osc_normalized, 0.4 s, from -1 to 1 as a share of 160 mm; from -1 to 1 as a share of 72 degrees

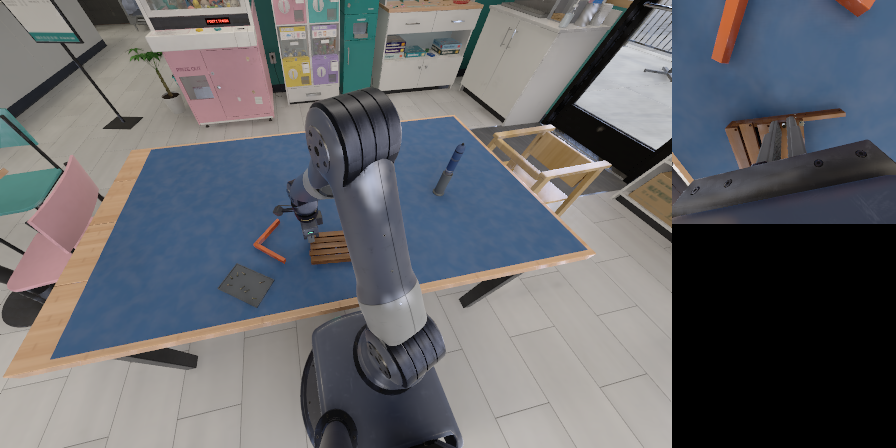R 450 136 40, 0 -1 -100, 100 5 0, 11. Base. Camera 13 139 687, 59 -12 -80, -20 -98 0

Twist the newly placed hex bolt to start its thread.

[0.003, -0.004, -0.003, 0.006, -0.001, 0.004, 0.93, 0.000, 0.000, 0.000]
